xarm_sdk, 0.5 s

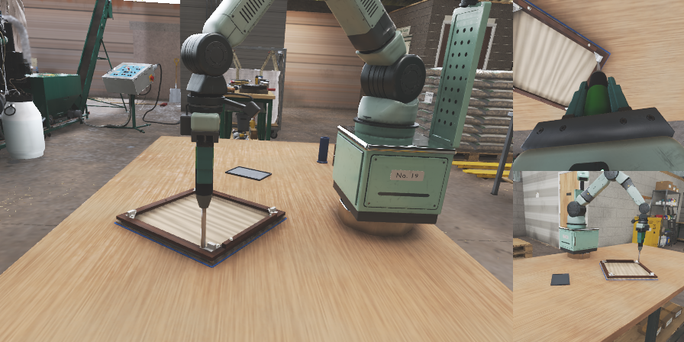R 443 215 184, 0 0 -100, -9 100 0, 35. Camera 373 879 396, -4 -96 -29, -100 3 5
arm.set_servo_cartesian([443.3, 215.0, 184.1, 180.0, 0.2, -174.9])
arm.set_gripper_position(317)

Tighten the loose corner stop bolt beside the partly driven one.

arm.set_servo_cartesian([442.7, 214.8, 181.6, 180.0, 0.0, -175.0])
arm.set_gripper_position(227)
